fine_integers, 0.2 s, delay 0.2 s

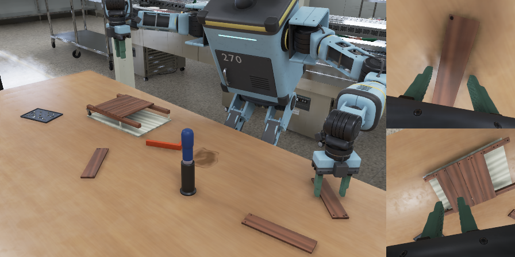R 437 -389 254, -1 1 -100, 25 97 0, 24. L 547 523 21, -1 0 -100, -59 81 1, 60. Base. Camera 1426 682 619, -73 -52 -44, -58 81 0
43668,-38894,25373,-3969,-31090,-74,2411,54656,52276,2091,9636,-29825,-55,6011,0,0,0

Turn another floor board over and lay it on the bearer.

43672,-38892,25375,-3969,-31088,-72,2411,54657,52284,1648,9637,-29825,-56,6012,-4,-6,0
